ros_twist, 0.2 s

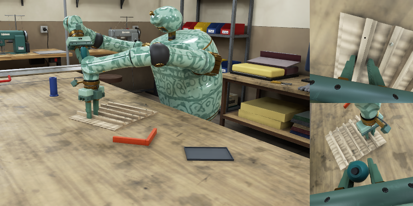R 592 -135 227, 0 60 -80, 100 0 0, 29. L 650 58 20, 0 0 -100, -94 -35 0, 29. Base. Camera 1205 1282 439, -57 -78 -26, -81 58 2

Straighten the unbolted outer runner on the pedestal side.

right_twist: {linear: {x: 0.000, y: 0.000, z: 0.000}, angular: {x: 0.00, y: 0.00, z: 0.00}}
right_gripper: {position: 0.001}
left_twist: {linear: {x: 0.000, y: -0.001, z: 0.028}, angular: {x: 0.00, y: 0.01, z: 0.02}}
left_gripper: {position: 0.029}
cmd_vel: {linear: {x: 0.000, y: 0.000}, angular: {z: 0.00}}
